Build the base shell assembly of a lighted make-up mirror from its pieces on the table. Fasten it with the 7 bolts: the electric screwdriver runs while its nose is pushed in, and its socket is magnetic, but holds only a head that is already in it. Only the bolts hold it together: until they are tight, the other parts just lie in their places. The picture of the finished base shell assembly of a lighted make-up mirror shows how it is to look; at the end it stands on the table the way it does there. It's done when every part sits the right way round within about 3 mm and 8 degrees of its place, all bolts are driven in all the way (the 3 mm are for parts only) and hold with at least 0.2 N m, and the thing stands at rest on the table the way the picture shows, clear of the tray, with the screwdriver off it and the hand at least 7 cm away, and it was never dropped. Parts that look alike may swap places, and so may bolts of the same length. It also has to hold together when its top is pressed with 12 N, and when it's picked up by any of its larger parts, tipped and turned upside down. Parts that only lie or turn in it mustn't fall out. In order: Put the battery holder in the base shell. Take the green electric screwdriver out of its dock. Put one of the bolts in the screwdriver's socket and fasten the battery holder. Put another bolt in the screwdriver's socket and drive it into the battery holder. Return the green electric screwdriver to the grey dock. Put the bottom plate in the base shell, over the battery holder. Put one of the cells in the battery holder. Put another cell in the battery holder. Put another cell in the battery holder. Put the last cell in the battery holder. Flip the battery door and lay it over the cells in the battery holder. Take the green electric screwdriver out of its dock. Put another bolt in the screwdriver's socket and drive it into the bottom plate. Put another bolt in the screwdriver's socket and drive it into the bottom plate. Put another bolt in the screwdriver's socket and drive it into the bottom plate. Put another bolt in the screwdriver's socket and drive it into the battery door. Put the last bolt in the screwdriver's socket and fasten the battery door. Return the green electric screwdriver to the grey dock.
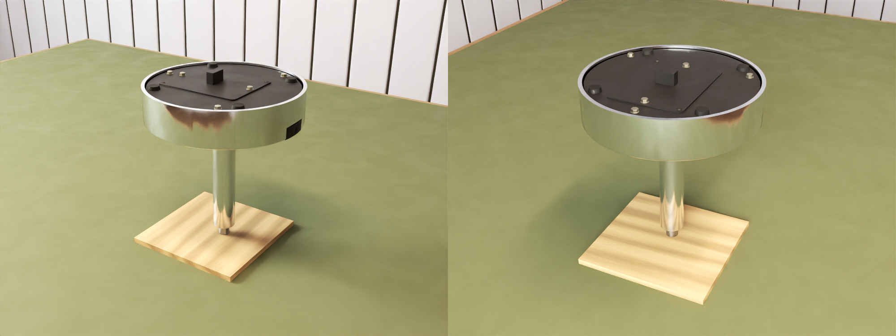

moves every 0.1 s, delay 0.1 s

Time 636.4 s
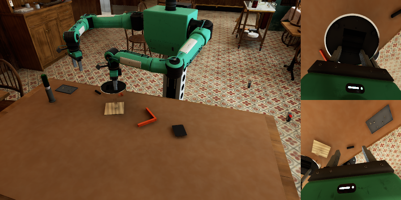C536 R375656555500600500430500571072e378601648 L444671521500600500489500599059e533622494

hold
hold
hold
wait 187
R505501503 L502493500
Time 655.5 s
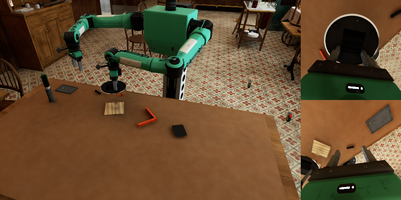C536 R375656555500600500430500571072e378601648 L444671521500600500489500599068e533622494

R510504506499500501500 L503487500500500500518
R515512510497500503500 L514481494500504500500
R519521514495499504500 L527479487500509500500
R523530516494499506500 L538486480500514500500
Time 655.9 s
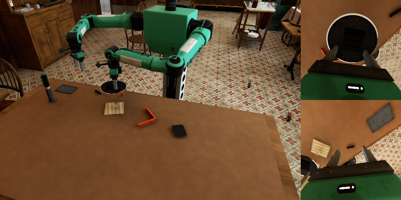C536 R379660558497600498430500571072e379602654 L447665519500600499493501600086e538619490

R524535517493499507500 L545496476500517500500
R523538516492499507500 L547503475500519500500e545499480
R522538516492498507500 L546505475500520500500
R521539515492498507500 L545508476500519500500
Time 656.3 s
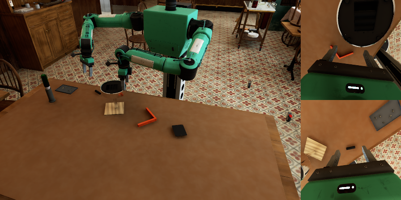C536 R389676565487598487429500570072e381603663 L465664509499600499519501598086e557618481

R521542514492499507500 L547512475500519499500
R520542511493499507500 L546515475500520499500
R517542508493499507500 L545516475500520500500
R513538505494499506500 L544517475500519500500
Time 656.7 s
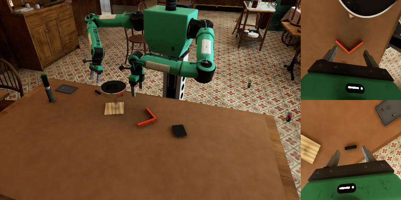C536 R397696570476594475427500569072e382608665 L487670497499600499550501587086e578620478

R508533504496499504500 L544518475500519500500e546499498
R503526501e498510489 L545519476500520500500
R499520498499500501500 L544519477500519500500
R496514496 L544520478500519499500
